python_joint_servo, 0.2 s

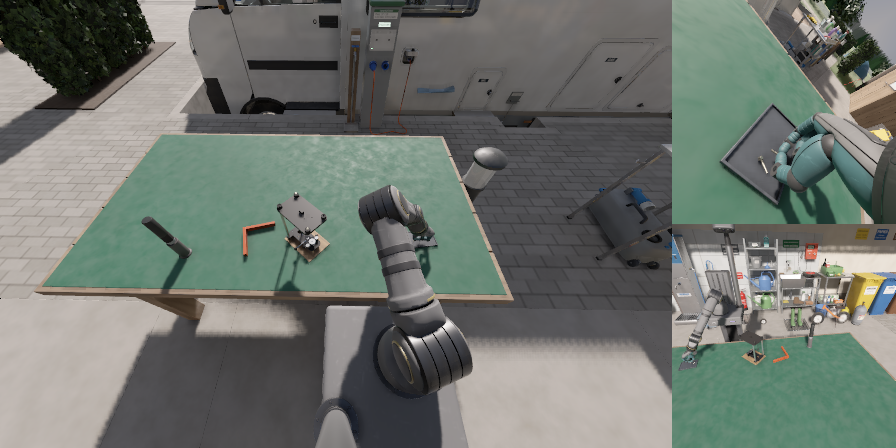R joints -20 67 -38 95 6 22 83, 487 -169 15, 0 8 -100, 10 -99 -8, 0, tips 14 33 90, 16 44 92, 5 37 58. Torso joints 596. Base. Head 1 55. Camera 12 160 797, 57 1 -82, 2 -100 0
arm.servo_j([-0.353, 1.172, -0.666, 1.659, 0.100, 0.380, 1.442])
arm.gripper.move(0.000)
arm.move_thumb(0.014, 0.033, 0.090)
arm.move_index(0.016, 0.044, 0.092)
arm.move_middle(0.005, 0.037, 0.058)
torso.move(0.596)
base.move(0.000, 0.000, 0.000)
head.move(0.019, 0.958)

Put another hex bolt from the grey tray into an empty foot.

arm.servo_j([-0.362, 1.157, -0.667, 1.676, 0.093, 0.371, 1.431])
arm.move_thumb(0.015, 0.035, 0.090)
arm.move_index(0.016, 0.043, 0.090)
